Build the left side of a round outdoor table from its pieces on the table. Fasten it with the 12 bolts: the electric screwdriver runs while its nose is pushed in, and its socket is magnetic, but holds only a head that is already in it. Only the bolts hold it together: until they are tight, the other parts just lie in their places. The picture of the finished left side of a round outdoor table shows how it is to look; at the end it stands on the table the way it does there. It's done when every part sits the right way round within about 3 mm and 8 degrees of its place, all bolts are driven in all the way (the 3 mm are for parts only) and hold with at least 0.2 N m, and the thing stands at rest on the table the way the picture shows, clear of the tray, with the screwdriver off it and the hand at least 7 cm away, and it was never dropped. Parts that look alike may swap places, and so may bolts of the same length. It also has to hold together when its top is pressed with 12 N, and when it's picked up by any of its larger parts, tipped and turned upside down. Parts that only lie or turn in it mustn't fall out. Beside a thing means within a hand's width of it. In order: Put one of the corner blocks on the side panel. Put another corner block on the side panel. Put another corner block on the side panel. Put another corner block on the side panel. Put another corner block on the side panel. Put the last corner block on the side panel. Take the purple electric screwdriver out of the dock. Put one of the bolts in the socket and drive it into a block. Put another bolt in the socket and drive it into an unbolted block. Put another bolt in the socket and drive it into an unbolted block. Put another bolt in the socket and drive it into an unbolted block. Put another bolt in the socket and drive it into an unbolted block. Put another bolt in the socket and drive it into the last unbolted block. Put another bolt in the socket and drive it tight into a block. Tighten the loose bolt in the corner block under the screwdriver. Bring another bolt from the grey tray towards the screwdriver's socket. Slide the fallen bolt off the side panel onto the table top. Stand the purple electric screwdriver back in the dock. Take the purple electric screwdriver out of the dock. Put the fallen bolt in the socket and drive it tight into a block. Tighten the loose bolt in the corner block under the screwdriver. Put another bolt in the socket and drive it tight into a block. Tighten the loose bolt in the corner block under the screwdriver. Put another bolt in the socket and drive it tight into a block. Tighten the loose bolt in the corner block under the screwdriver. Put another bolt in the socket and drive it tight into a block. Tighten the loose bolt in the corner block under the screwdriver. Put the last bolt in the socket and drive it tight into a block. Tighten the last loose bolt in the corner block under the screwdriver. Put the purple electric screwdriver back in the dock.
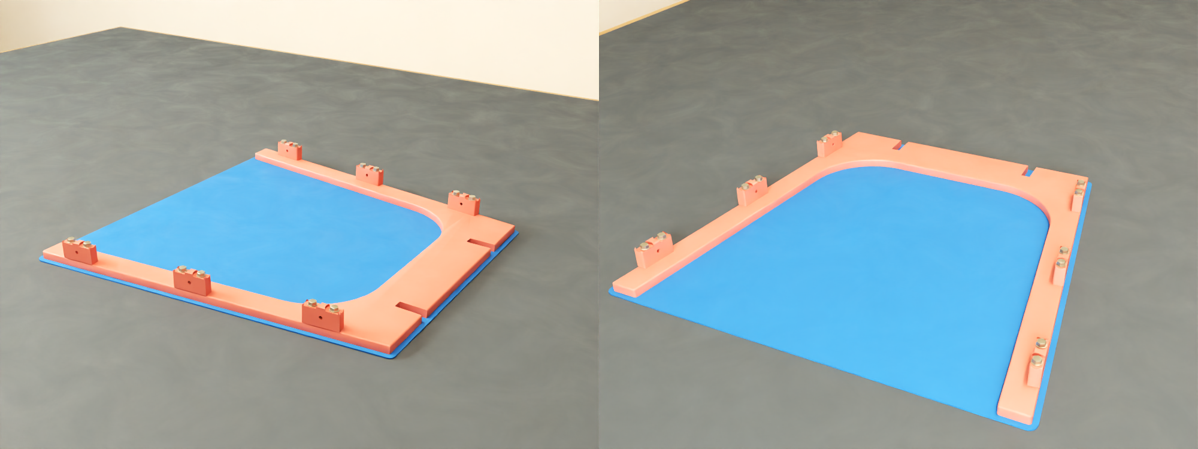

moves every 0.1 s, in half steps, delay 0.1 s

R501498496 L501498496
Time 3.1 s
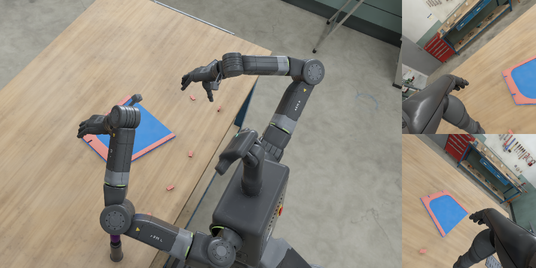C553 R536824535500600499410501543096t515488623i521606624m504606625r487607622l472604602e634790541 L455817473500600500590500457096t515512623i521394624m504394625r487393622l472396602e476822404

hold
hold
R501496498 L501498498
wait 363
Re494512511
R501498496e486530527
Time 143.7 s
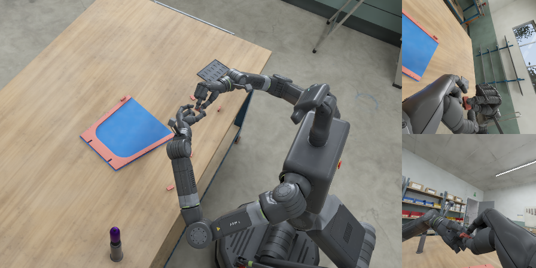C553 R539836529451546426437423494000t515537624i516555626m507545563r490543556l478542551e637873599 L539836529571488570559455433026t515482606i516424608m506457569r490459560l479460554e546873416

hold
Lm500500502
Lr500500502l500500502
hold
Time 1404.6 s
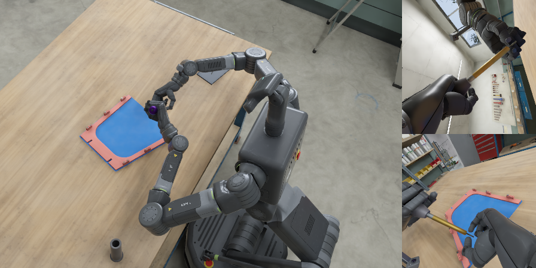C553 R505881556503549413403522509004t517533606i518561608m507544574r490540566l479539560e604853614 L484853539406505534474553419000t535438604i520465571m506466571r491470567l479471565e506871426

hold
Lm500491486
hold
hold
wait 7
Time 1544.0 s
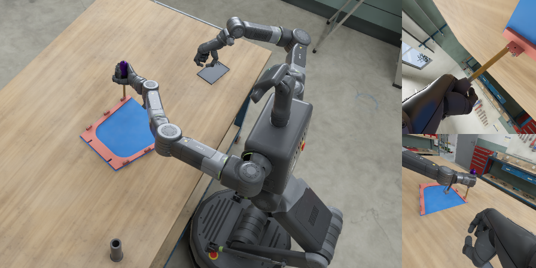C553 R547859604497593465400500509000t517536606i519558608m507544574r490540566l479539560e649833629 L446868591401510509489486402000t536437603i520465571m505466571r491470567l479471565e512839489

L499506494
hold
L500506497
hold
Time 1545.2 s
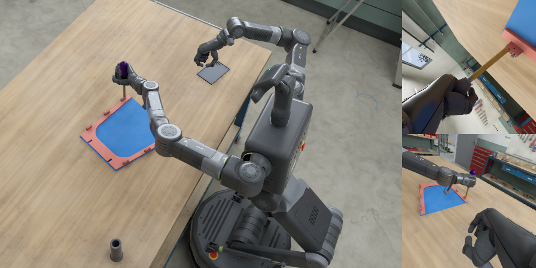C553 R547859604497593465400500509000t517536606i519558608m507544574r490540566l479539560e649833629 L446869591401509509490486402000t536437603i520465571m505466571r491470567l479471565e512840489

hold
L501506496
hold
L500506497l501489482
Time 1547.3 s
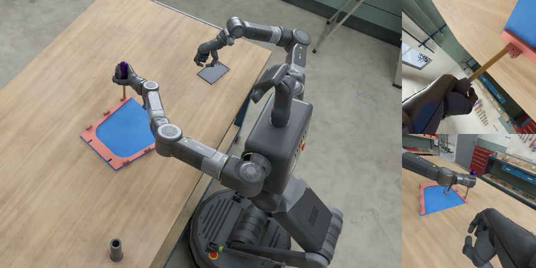C553 R547859604497593465400500509000t517536606i519558608m507544574r490540566l479539560e649833629 L446869591401509509490486402000t536437603i519465571m506466571r491470567l478471565e512840490

hold
hold
Lr499489486
Ll500490482
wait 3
L501500496499498504500m500491488
L502496494499494502500
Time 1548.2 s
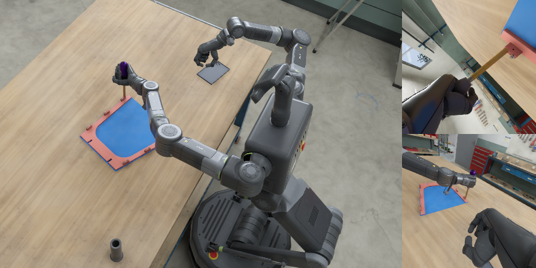C553 R547859604497593465400500509000t517536606i519558608m507544574r490540566l479539560e649833629 L446869591401510509490486402000t536437603i520465571m505466571r491470567l479471565e512840490

L502492494499494502500
L503492497499494502500
L503490497e503508505
L503488497500500500500
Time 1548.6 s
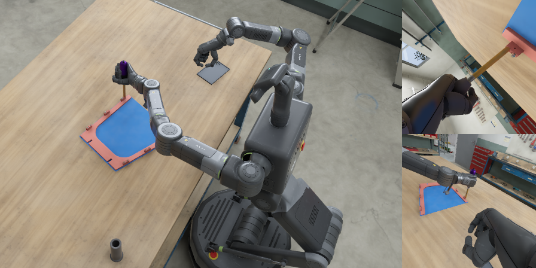C553 R547859604497593464400500509000t517536606i519558608m507544574r490540566l479539560e649833629 L446868591401510505493485401000t536437603i520465571m505466571r491470567l479471565e512839490

L503486497
L503484497l500489482
hold
L501494496i501491486
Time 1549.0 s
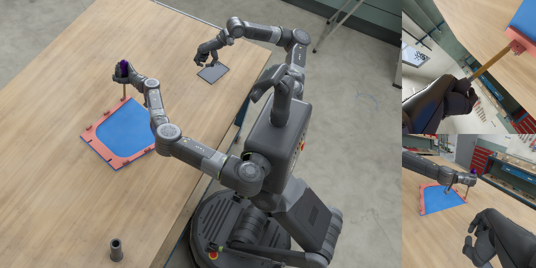C553 R547859604497593465400500509000t517536606i519558608m507544574r490540566l479539560e649833629 L447867591401509505493485401000t536437603i520465571m505466571r491470567l479471565e512840490

hold
Lm500491487
L500496497
hold
hold
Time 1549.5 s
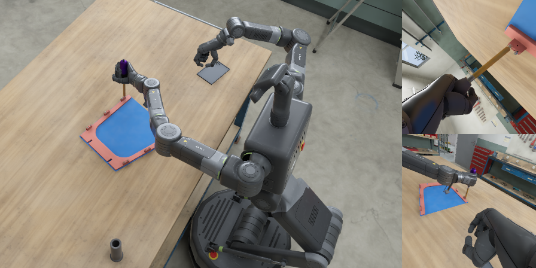C553 R547859604497593464400500509000t517536606i519558608m507544574r490540566l479539560e649833629 L446866591401509505493485401000t536437603i520465571m506466571r491470567l479471565e512840490

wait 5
Ll500490483
hold
hold
hold
hold
L499494494
L496488489500502500500
L491486485500504500500
L490490484500506497500
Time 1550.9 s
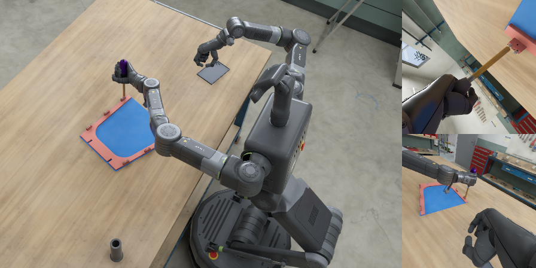C553 R547859604497593464400500509000t517536606i519558608m507544574r490540566l479539560e649833629 L446866590401509505493485401000t536437603i520465571m506466571r491470567l479471565e511839489

L494496488500506497500
L495498491
Lm500490488
Ll499490483
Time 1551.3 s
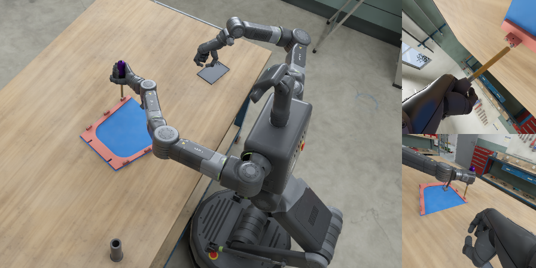C553 R547859604497593465400500509000t517536606i519558608m507544574r490540566l479539560e649833629 L444865588401509509490485402000t536437603i520465571m506466571r491470567l479471565e510839486

L503498497
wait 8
Ll500490482
hold
hold
Lm500491487
hold
hold
hold
hold
hold
hold
hold
L501498496
hold
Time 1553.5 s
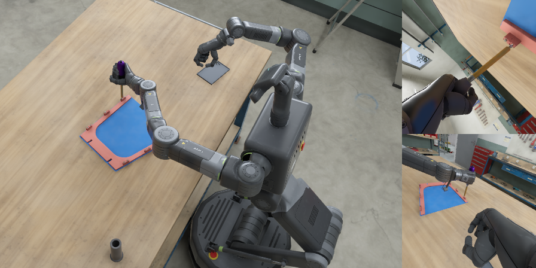C553 R547859604497593464400500509000t517536606i519558608m507544574r490540566l479539560e649833629 L444866588401509509490485402000t536437603i520465571m506466571r491470567l479471565e510839486

hold
hold
L501500496
L501504496
L500504497
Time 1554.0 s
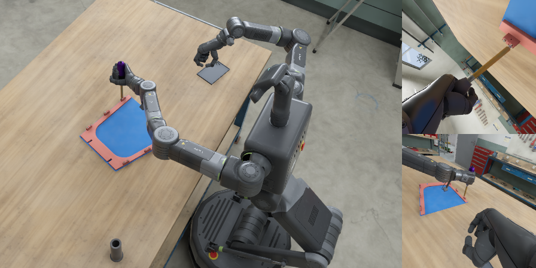C553 R547859604497593464400500509000t517536606i519558608m507544574r490540566l479539560e649833629 L444866588401509509490485402000t536437603i520465571m506466571r491470567l479471565e510839486

L501502498
L503496497
hold
hold
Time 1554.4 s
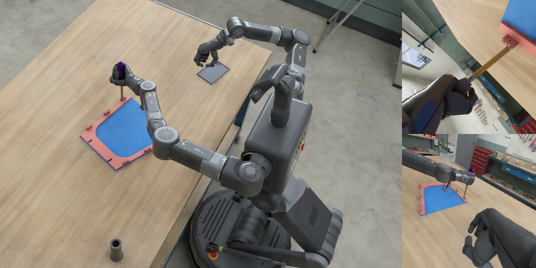C553 R547859604497593465400500509000t517536606i519558608m507544574r490540566l479539560e649833629 L444867588401510509490485402000t536437603i520465571m506466571r491470567l479471565e510840486

hold
hold
Lm499491488
hold
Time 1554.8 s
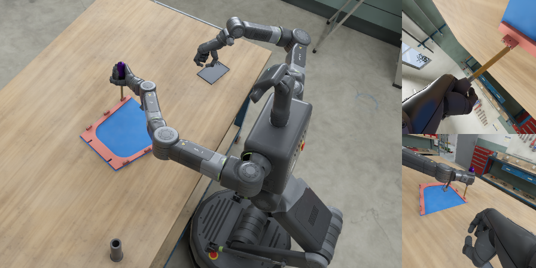C553 R547859604497593464400500509000t517536606i519558608m507544574r490540566l479539560e649833629 L444867588401510509490485402000t536437603i520465571m506466571r491470567l479471565e510840486

hold
L501498496502500501500
L501500496
L501504496l501489482
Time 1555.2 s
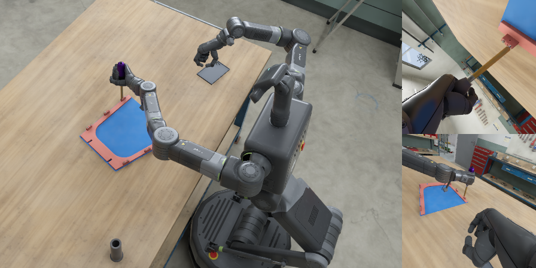C553 R547859604497593464400500509000t517536606i519558608m507544574r490540566l479539560e649833629 L444867588401509509490485402000t536437603i520465571m505466571r491470567l479471565e510840486

L500506497499500502500
L500508497
L500508497l500490482
L500510497500500503500
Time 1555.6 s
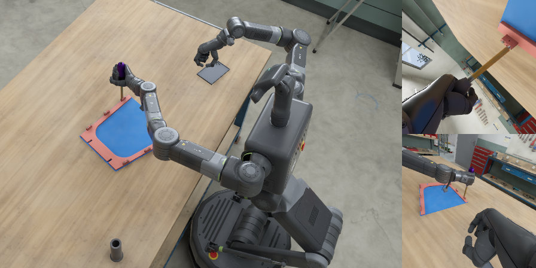C553 R547859604497593465400500509000t517536606i519558608m507544574r490540566l479539560e649833629 L444867588401509509490485402000t536437603i520465571m505466571r491470567l479471565e510840486

L500510497m500491488
Lr499489487
L498506496
hold
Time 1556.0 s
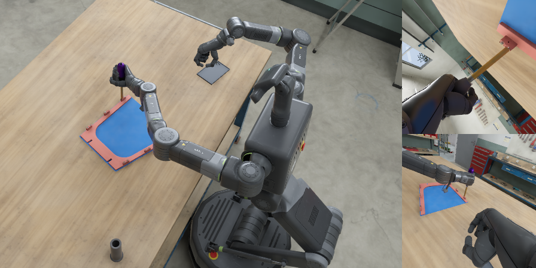C553 R547859604497593465400500509000t517536606i519558608m507544574r490540566l479539560e649834629 L444868588401509509490486402000t536437603i520465571m505466571r491470567l479471565e510841486

hold
L501506496l499490482
hold
Lr499489486
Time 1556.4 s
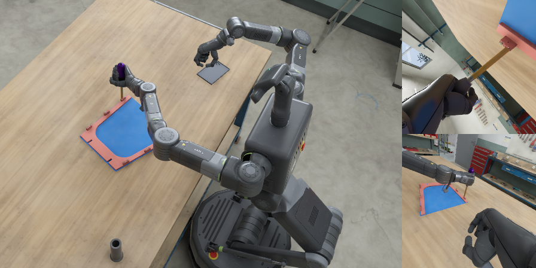C553 R547859604497593465400500509000t517536606i519558608m507544574r490540566l479539560e649834629 L444868588401509509490486402000t536437603i520465571m505466571r491470567l479471565e510841486

L499506494
hold
hold
hold
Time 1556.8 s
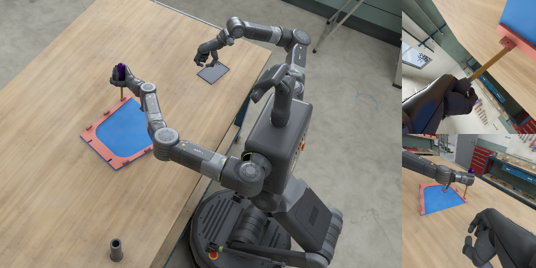C553 R547859604497593464400500509000t517536606i519558608m507544574r490540566l479539560e649834629 L444868588401509509490486402000t536437603i520465571m505466571r491470567l479471565e510842486

L500506497
Lm501491488
L500506497
L501506496
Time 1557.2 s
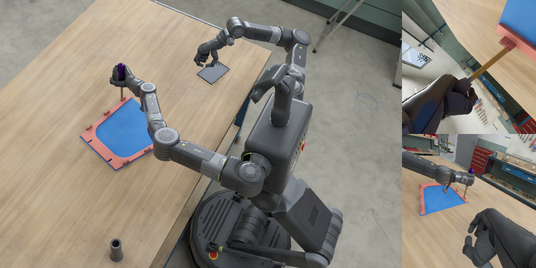C553 R547859604497593465400500509000t517536606i519558608m507544574r490540566l479539560e649834629 L444868588401509509490486402000t536437603i520465571m506466571r491470567l479471565e510842486

L501508496
Ll500490482
hold
Lm500491488
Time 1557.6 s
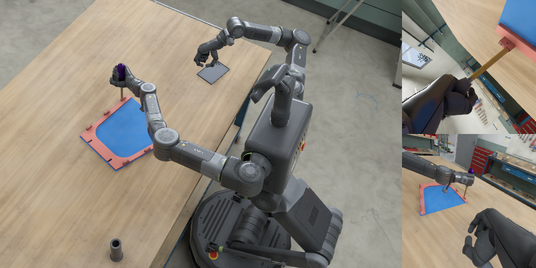C553 R547859604497593465400500509000t517536606i519558608m507544574r490540566l479539560e649834629 L444869588401509509490486402000t536437603i520465571m506466571r491470567l479471565e510842486

hold
hold
Li502491486
hold
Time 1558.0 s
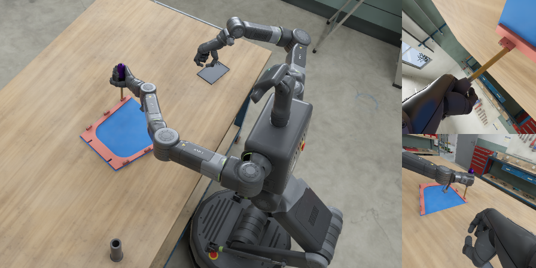C553 R547859604497593465400500509000t517536606i519558608m507544574r490540566l479539560e649834629 L444869588401509509490486402000t536437603i520465571m506466571r491470567l479471565e510842486

Lm499491488
hold
L500506497
hold
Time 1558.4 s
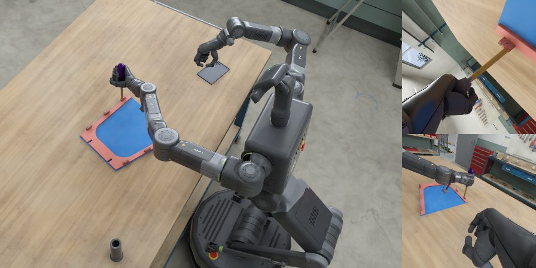C553 R547859604497593465400500509000t517536606i519558608m507544574r490540566l479539560e649834629 L444869588401509509490486402000t536437603i520465571m505466571r491470567l479471565e510842486

L501506496
hold
hold
hold
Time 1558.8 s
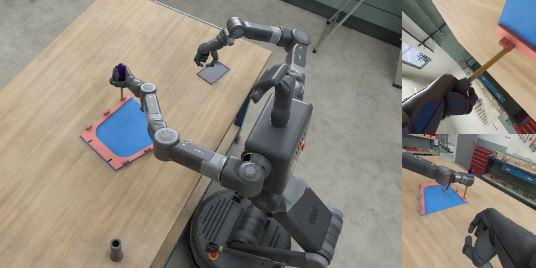C553 R547859604497593465400500509000t517536606i519558608m507544574r490540566l479539560e649834629 L444869588401509509490486402000t536437603i520465571m505466571r491470567l479471565e510842486

hold
hold
hold
Li501491486m500490488
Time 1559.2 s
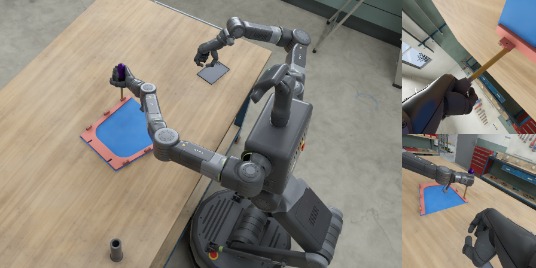C553 R547859604497593465400500509000t517536606i519558608m507544574r490540566l479539560e649834629 L444869588401509509490486402000t536437603i520465571m505466571r491470567l479471565e510842486

hold
Lr498489486
hold
L500504497
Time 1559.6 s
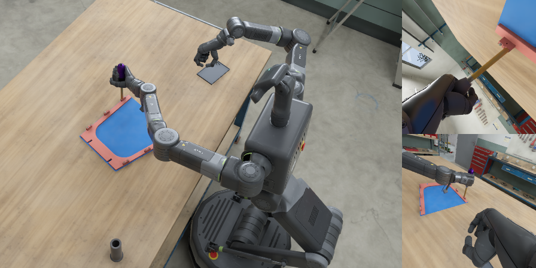C553 R547859604497593465400500509000t517536606i519558608m507544574r490540566l479539560e649834629 L444869588401509509490486402000t536437603i520465571m505466571r491470567l479471565e510842486

L500498497
L501494498499502502500l501489483
L501494498r499489486
L503498497499500502500
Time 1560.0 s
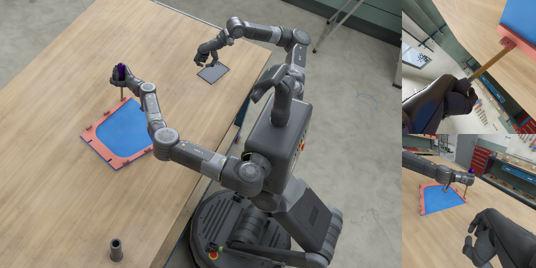C553 R547859604497593464400500509000t517536606i519558608m507544574r490540566l479539560e649834629 L444868588401510509490486402000t536437603i520465571m505466571r491470567l479471565e510841486

L501504496
L501512496499500504500l500490482
L501514496
L501508496
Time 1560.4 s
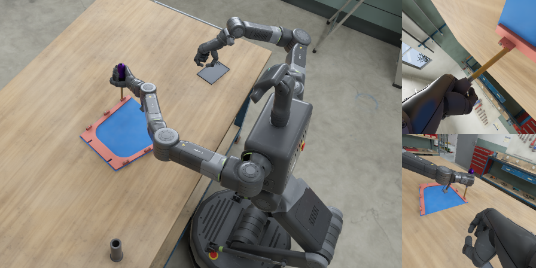C553 R547859604497593465400500509000t517536606i519558608m507544574r490540566l479539560e649833629 L444869588401509509490485402000t536437603i520465571m505466571r491470567l479471565e510842486

L500498497500502500500
L500490497m501491487
L501492498500502500500l499490483
L501496498499500502500
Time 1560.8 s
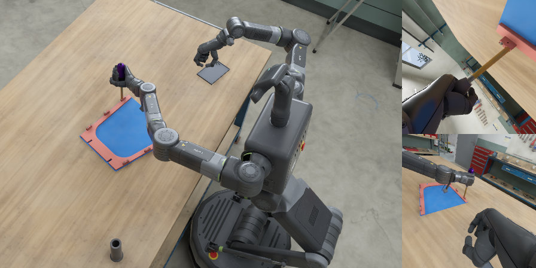C553 R547859604497593464400500509000t517536606i519558608m507544574r490540566l479539560e649834629 L444868588401510509490486402000t536437603i520465571m506466571r491470567l479471565e510842486

L503504497
L501512496499500504500m500491487
hold
Lr499489486
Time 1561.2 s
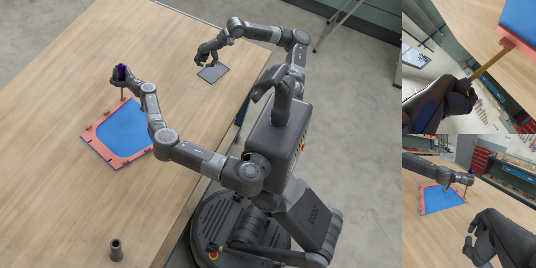C553 R547859604497593465400500509000t517536606i519558608m507544574r490540566l479539560e649833629 L444869588401509509490485402000t536437603i520465571m506466570r491470567l479471565e510842486

L499502494499498502500
L499498494499496502500
L502494494499494502500
L501490496500496500500
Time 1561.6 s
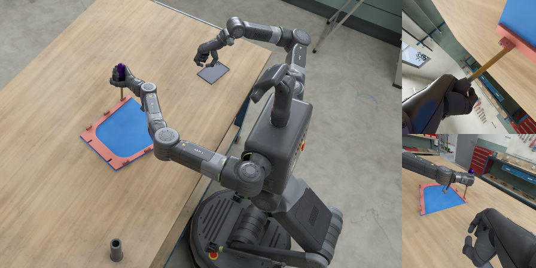C553 R547859604497593465400500509000t517536606i519558608m507544574r490540566l479539560e649834629 L444869587401509506492486401000t536437603i520465571m506466570r491470567l479471565e510842487

L503490497m499490488l500490483
L503488497
L503486497
hold
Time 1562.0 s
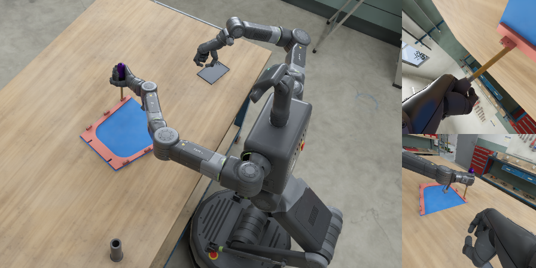C553 R547859604497593464400500509000t517536606i519558608m507544574r490540566l479539560e649834629 L444868587401509505494485401000t536437603i520465571m505466571r491470567l479471565e510842487

L500488497498500499500
hold
L501494498
hold
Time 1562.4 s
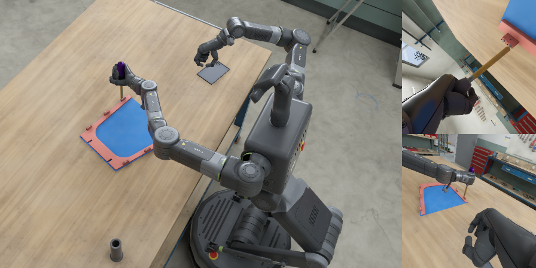C553 R547859604497593465400500509000t517536606i519558608m507544574r490540566l479539560e649833629 L444867587401509505494485401000t536437603i520465571m505466571r491470567l479471565e510841487

hold
Ll500490482
hold
hold
Lm500491487
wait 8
L503496500501502498500
L506496505501510498500
L508496512501516498500
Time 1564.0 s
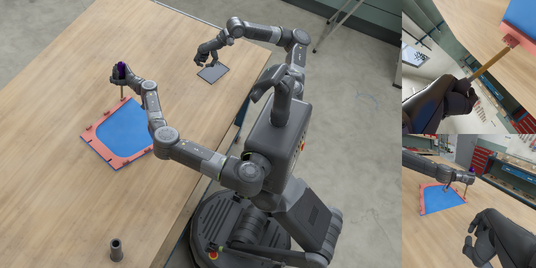C553 R547859604497593464400500509000t517536606i519558608m507544574r490540566l479539560e649833629 L444866588401509506493485401000t536437603i520465571m505466571r491470567l479471565e510841487

L510496516501518498500m500490488
L510496516500518500500
L508498512498516499500
L506498508498512499500
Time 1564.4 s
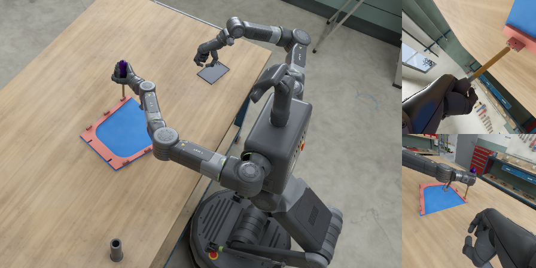C553 R547859604497593464400500509000t517536606i519558608m507544574r490540566l479539560e649833629 L446866592402509518481485403000t536437603i520465571m506466571r491470567l479471565e510841486

L505496504501508498500
L504496501
hold
hold
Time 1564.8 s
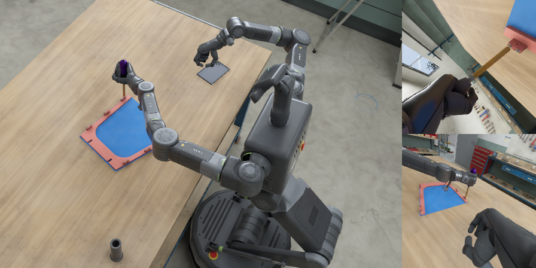C553 R547859604497593464400500509000t517536606i519558608m507544574r490540566l479539560e649833629 L446867593403509523476485404000t536437603i520465571m506466571r491470567l479471565e510841485

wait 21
L504498498
hold
L501500498
L500500497
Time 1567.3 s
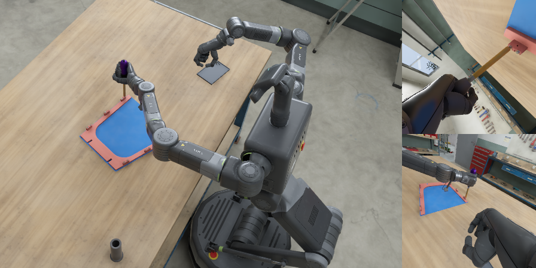C553 R547859604497593464400500509000t517536606i519558608m507544574r490540566l479539560e649833629 L447867593403509522476485404000t536437603i520465571m506466571r491470567l479471565e510841486

L501502496
L503500497m499491487
L503500497l501489482
hold
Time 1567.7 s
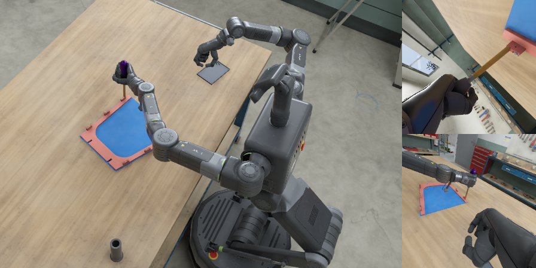C553 R547859604497593464400500509000t517536606i519558608m507544574r490540566l479539560e649833629 L447868593403509523476485404000t536437603i520465571m505466571r491470567l479471565e510842486

L501502496
L501504496500500500500l500490482
L501508496500500503500
L500514497m500491487e503512505
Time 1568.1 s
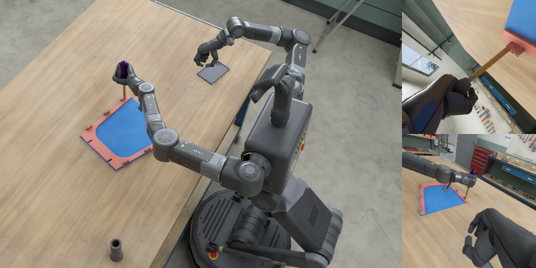C553 R547859604497593465400500509000t517536606i519558608m507544574r490540566l479539560e649833629 L447868593403509523476486404000t536437603i520465571m505466571r491470567l479471565e510843486

L498516496
hold
L500504497
L501498498499502502500
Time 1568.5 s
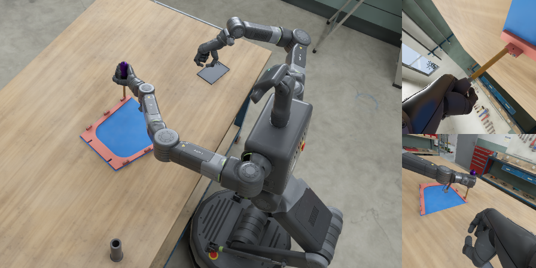C553 R547859604497593465400500509000t517536606i519558608m507544574r490540566l479539560e649834629 L447869593403509522477486404000t536437603i520465571m505466570r491470567l479471565e510843486

L501494498
L503496497500500500500m500490488l499490483
L501504496499500502500
L501514496499500504500
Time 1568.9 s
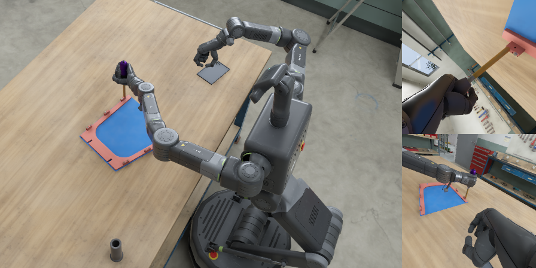C553 R547859604497593464400500509000t517536606i519558608m507544574r490540566l479539560e649834629 L447868593403510522476486404000t536437603i520465571m505466571r491470567l479471565e510842486

L502516494
L501512496500500503500
L500506497
L500498497499502502500r499489487
